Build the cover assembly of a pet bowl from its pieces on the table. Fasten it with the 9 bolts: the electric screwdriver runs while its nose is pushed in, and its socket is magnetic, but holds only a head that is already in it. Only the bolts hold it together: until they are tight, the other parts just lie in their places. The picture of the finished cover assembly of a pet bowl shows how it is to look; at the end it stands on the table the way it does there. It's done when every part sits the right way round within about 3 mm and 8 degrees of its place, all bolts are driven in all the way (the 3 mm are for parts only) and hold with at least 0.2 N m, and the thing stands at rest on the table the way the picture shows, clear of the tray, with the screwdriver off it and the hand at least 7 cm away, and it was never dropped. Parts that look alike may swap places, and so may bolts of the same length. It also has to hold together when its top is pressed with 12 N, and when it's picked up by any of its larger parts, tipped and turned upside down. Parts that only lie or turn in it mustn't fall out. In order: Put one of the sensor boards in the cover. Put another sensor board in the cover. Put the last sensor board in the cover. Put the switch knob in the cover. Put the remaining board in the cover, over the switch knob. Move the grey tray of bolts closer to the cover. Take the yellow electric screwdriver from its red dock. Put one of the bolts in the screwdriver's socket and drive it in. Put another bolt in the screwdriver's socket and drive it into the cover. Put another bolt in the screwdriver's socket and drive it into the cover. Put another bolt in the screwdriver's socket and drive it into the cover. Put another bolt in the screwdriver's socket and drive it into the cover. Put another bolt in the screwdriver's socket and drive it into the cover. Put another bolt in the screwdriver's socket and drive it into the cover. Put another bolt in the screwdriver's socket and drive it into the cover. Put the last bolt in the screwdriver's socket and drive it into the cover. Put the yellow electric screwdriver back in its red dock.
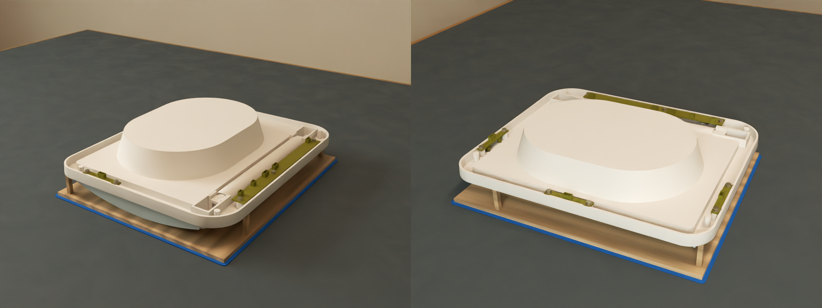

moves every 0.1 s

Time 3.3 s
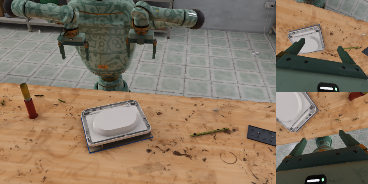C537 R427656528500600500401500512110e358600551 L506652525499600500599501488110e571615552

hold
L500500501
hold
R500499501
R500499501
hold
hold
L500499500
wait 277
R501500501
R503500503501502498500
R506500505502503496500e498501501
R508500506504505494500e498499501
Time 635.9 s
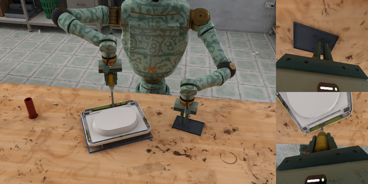C537 R469686516500600500401500486033e410613554 L561726491501600500405501532010e617676535

R500499501
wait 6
R500499501
R500501501
R500502501
R500502501
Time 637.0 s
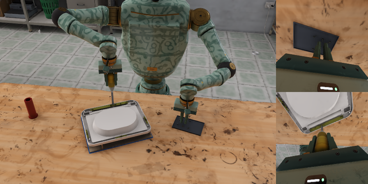C537 R469687516501600500401501486033e410614554 L561726491501600500405501533010e617676535

R500502501
R500503501
R500504501
R500505501
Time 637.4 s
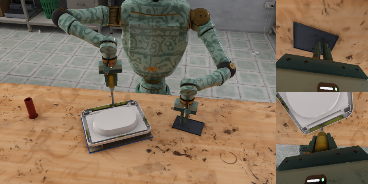C537 R470687516500600500401500486033e410614554 L561726491501600500405501532010e617676535

hold
R500504500
hold
R500503501
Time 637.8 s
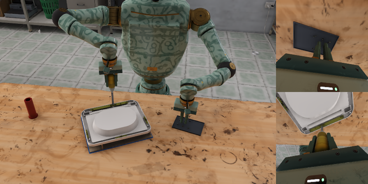C537 R470688516500600501401500486033e410614553 L561726491501600500405501533010e617676535

R500503502
hold
R499503501
hold
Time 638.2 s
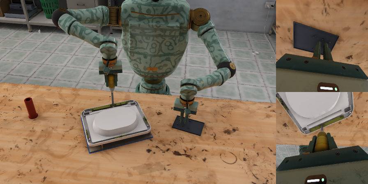C537 R470688517500600500401500486033e410614554 L561726491501600500405501533010e617676535

hold
hold
R500503500
hold
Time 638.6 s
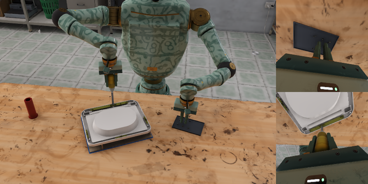C537 R470688516500600500401500486033e410614553 L561726491501600500405501533010e617676535

R500504501
hold
hold
hold
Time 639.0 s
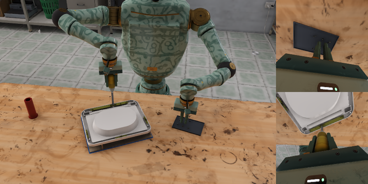C537 R470688516500600500401500486033e410615553 L561726491501600500405501533010e617676535

hold
hold
R500503500
R499504500
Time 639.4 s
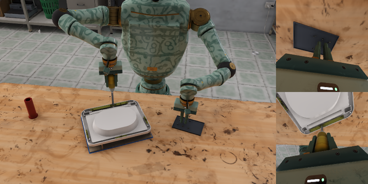C537 R470688516500600500401500486033e410615553 L561726491501600500405501533010e617676535

hold
hold
R500503501
hold
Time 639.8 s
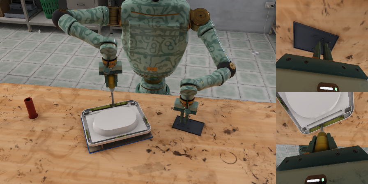C537 R470688516500600500401500485033e410615553 L561726491501600500405501532010e617676535

hold
hold
R499502501
R500500501
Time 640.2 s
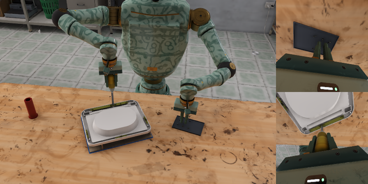C537 R470688516500600500401500486033e410615553 L561726491501600500405501533010e617676535

R500499501
R500498501
hold
R499499500
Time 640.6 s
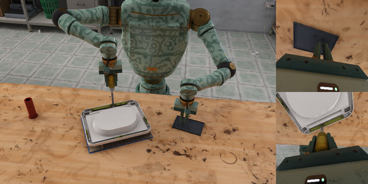C537 R470688516500600500401500486033e410614554 L561726491501600500405501533010e617676535

hold
R500499501
R500499501
hold
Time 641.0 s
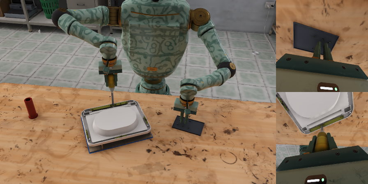C537 R470688516501600500401501486033e410614554 L561726491501600500405501533010e617676535

hold
hold
hold
hold
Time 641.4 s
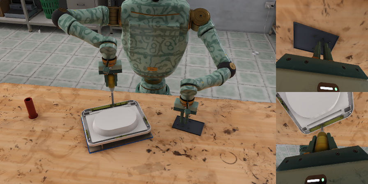C537 R470688516501600500401501486033e410614554 L561726491501600500405501532010e617676535

hold
hold
hold
hold
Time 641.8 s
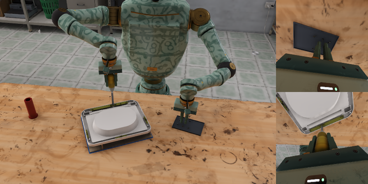C537 R470688516501600500401501486033e410614554 L561726491501600500405501532010e617676535

hold
hold
hold
hold
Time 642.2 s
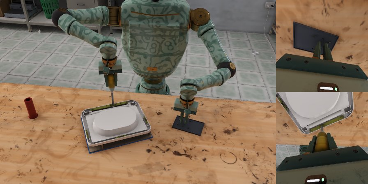C537 R470688516501600500401501486033e410614554 L561726491501600500405501533010e617676535

hold
hold
hold
hold
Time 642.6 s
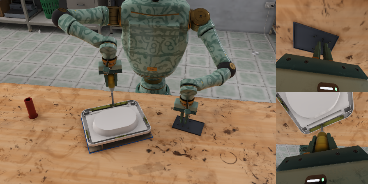C537 R470688516501600500401501486033e410614554 L561726491501600500405501532010e617676535

hold
hold
hold
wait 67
L500501501
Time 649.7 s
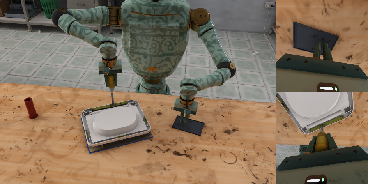C537 R470688516501600500401501486033e410614554 L561726491501600500405501533010e617676535

L501504501
L501507501
L500508501500501500500
L499507501
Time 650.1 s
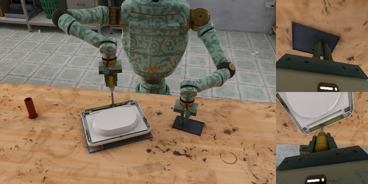C537 R470688516501600500401501486033e410614554 L561729491501600500406501533010e617677536

L499505501
L500503501
L500501500
L500501500
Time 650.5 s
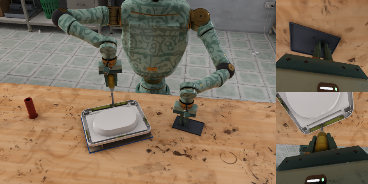C537 R470688516501600500401501486033e410614554 L561731491501600500406501533010e617678537

hold
hold
L500500501500500500490
hold
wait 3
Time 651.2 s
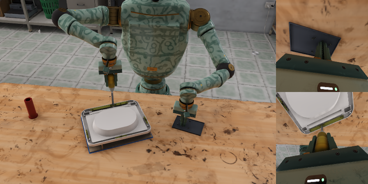C537 R470688516501600500401501486033e410614554 L561731491501600500406501533002e617678537

L500500500
hold
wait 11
L500498500
R500497501 L500494500500499500500
